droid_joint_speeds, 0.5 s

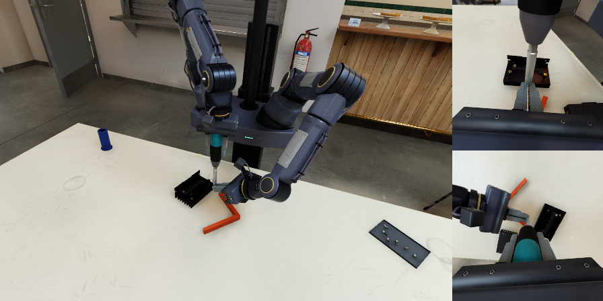R joints -32 43 0 89 -21 59 35, 460 19 987, 2 1 -100, 17 -99 0, 33. L joints 12 64 7 85 32 58 44, 467 32 847, -25 -82 -52, -95 30 0, 3. Torso joints 542. Base. Camera 1037 223 1420, -78 -24 -57, -33 94 6

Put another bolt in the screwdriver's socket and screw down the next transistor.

[0.00, 0.00, 0.00, 0.00, 0.00, 0.00, 0.00, 1.00, 0.00, 0.00, 0.00, 0.00, 0.00, 0.00, 0.00, 0.84, 0.000, 0.000, 0.000, 0.000]
